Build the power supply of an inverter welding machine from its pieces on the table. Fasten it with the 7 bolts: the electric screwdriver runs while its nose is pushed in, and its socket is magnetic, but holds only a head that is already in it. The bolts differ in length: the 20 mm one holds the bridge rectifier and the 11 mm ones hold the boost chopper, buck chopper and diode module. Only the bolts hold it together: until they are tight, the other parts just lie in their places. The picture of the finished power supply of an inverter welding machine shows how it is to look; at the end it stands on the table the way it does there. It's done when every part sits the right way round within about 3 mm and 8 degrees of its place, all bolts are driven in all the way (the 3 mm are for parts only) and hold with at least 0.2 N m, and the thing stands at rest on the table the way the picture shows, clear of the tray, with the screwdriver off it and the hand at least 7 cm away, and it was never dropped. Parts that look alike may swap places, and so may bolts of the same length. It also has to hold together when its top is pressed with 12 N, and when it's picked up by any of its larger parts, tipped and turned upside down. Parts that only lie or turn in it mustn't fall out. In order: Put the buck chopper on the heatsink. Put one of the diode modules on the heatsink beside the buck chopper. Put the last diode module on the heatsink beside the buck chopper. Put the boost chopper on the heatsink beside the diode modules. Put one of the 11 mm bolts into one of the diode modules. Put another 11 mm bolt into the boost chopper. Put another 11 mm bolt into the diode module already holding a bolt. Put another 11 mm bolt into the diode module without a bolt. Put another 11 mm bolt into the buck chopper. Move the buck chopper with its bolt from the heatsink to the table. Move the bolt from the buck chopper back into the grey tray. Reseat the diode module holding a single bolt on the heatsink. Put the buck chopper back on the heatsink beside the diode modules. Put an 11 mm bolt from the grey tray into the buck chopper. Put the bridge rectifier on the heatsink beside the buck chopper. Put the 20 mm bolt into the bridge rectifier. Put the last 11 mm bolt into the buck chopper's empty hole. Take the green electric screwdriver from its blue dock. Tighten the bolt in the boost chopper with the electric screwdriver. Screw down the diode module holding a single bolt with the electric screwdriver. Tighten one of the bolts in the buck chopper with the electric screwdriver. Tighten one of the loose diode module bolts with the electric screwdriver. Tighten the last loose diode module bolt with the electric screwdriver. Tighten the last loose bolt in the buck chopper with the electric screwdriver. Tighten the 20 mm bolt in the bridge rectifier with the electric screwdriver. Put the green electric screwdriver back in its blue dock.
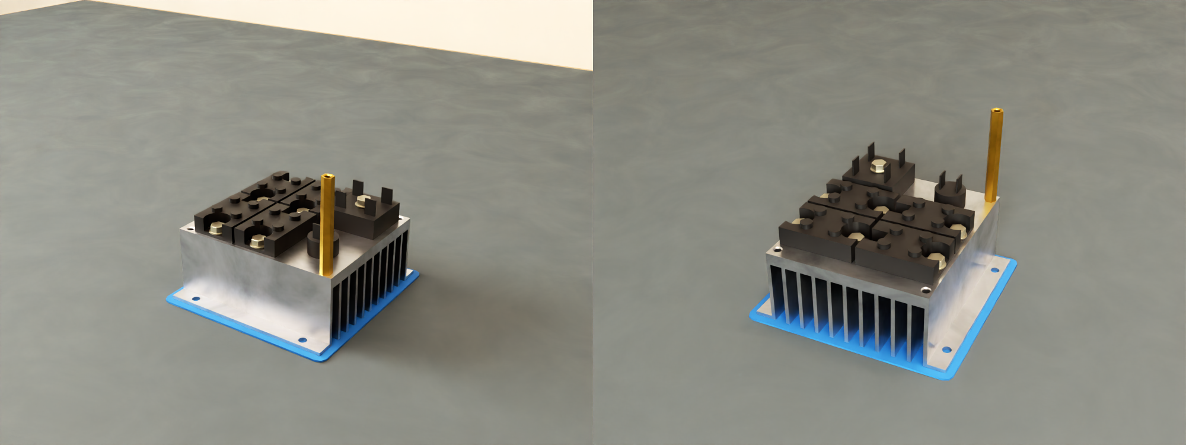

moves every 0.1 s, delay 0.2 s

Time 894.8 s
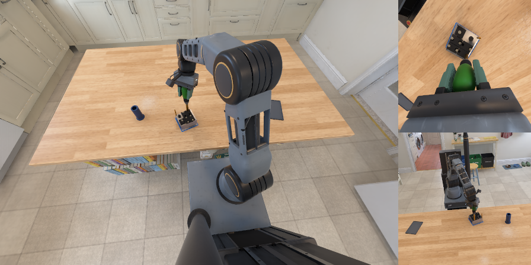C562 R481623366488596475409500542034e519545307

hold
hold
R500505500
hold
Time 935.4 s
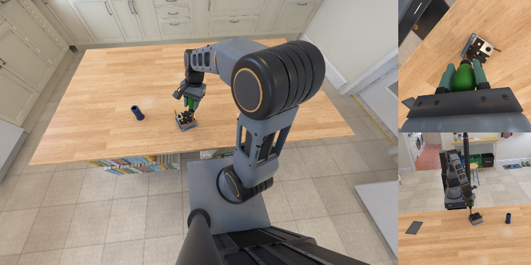C562 R489623350488596476409499542034e525538293

hold
hold
hold
R500504500
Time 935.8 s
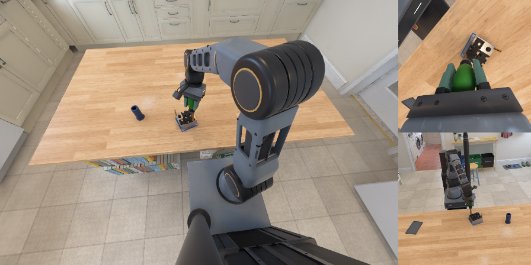C562 R489623350488596476409499542034e525538293

hold
hold
hold
R501504500
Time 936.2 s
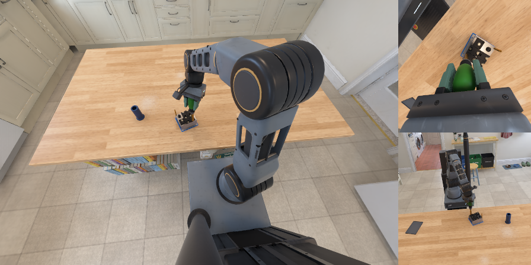C562 R489624350488596476409499542034e525538293

hold
hold
hold
hold
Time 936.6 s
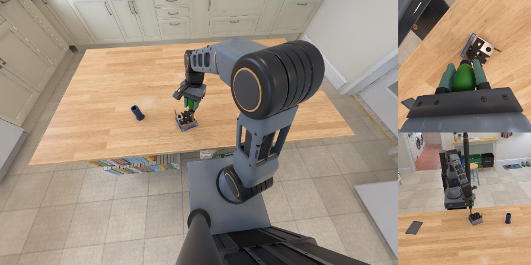C562 R489624350488596476409499542034e525538293

R500504500
hold
hold
hold
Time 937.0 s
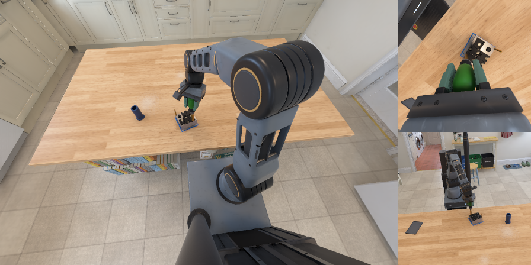C562 R489624350488596476409499542034e525538293

hold
hold
hold
hold
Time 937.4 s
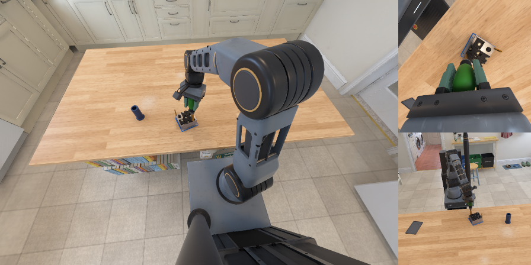C562 R489624350488596476409499542034e525538293

R500504500
hold
hold
hold
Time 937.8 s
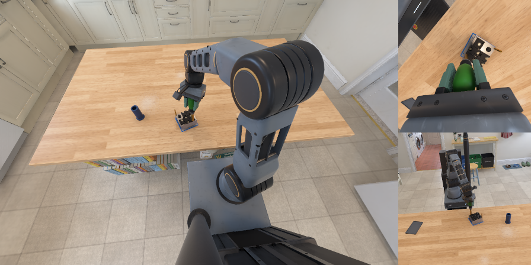C562 R489624350488596476409499542034e525538293

hold
R501504500
hold
hold
hold
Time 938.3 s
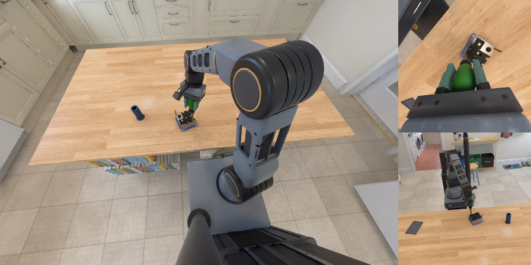C562 R489624350488596476409499542034e525538293

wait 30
R500502500
R500498500
R500493500
R500489500
R499486503
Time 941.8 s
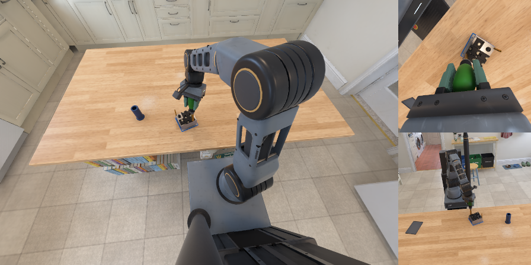C562 R489623350488596476409499542034e525538293

R497489506
R495494511
R493498514
R494501514
